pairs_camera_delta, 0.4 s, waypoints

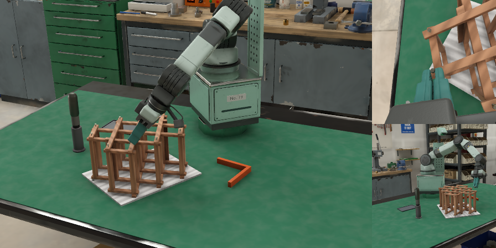R -156 44 1654, -55 76 36, 24 -26 93, 6. Camera 896, -3 -92 -40

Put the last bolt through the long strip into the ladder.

position x=+2 y=+13 z=+6 rotation rx=+0.7 ry=+0.5 rz=+1.2 grip=-6
